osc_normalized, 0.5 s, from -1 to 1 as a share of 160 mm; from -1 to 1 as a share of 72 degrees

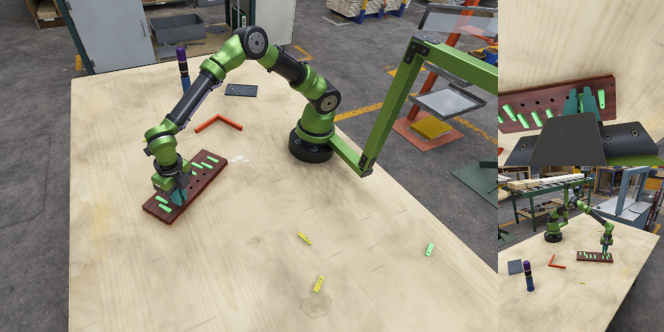R 504 76 812, -1 0 -100, 82 57 -1, 11. Camera 520 583 1430, -29 -63 -72, -91 41 1

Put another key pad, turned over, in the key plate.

[0.031, -0.019, -0.016, 0.000, 0.000, 0.000, 0.82]
